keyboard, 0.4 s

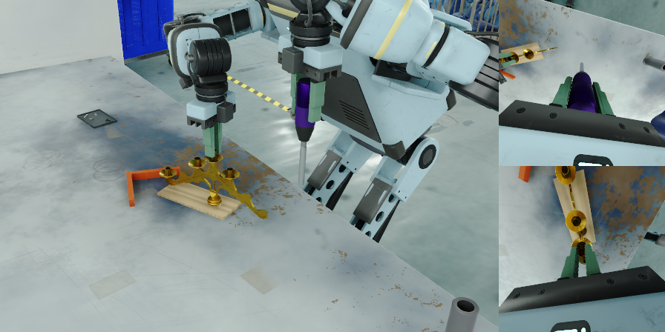R -76 537 1053, 0 100 0, 55 0 84, 13. L 100 366 868, 0 100 1, 55 1 -84, 36. Base. Camera 1442, 0 48 88, 100 -1 0

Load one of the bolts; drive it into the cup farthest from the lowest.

R> f7 x5 L> x36
